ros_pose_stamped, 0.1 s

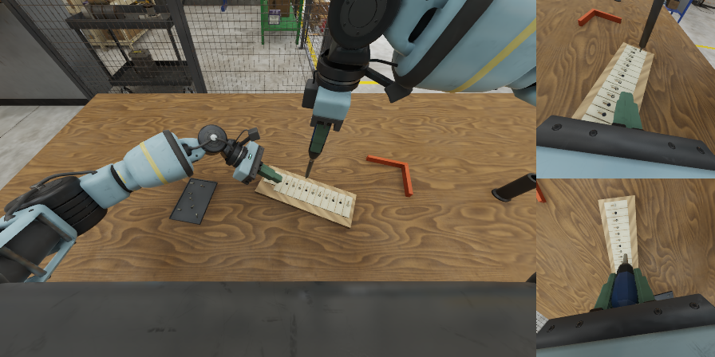R 479 -104 1001, 0 1 -100, -96 29 0, 28. L 504 -27 827, -18 -82 -55, -98 21 0, 0. Base. Head 0 55. Camera 200 0 1260, 57 0 -82, 0 -100 0
right_pose: {position: {x: 0.4790, y: -0.1042, z: 1.0006}, orientation: {x: -0.597, y: 0.802, z: 0.002, w: 0.004}}
right_gripper: {position: 0.0284}
left_pose: {position: {x: 0.5044, y: -0.0269, z: 0.8269}, orientation: {x: 0.552, y: -0.684, z: 0.298, w: 0.371}}
left_gripper: {position: 0.0000}
base: {forward: 0.0000, left: 0.0000, turn_left: 0.000}
head: {pan: -0.001, tilt: 0.959}

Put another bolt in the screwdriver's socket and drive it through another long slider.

right_pose: {position: {x: 0.4700, y: -0.1482, z: 0.9766}, orientation: {x: -0.597, y: 0.802, z: 0.003, w: 0.003}}
right_gripper: {position: 0.0000}
left_pose: {position: {x: 0.5072, y: -0.0297, z: 0.8079}, orientation: {x: 0.567, y: -0.704, z: 0.269, w: 0.333}}
left_gripper: {position: 0.0037}
base: {forward: 0.0000, left: -0.0002, turn_left: 0.000}
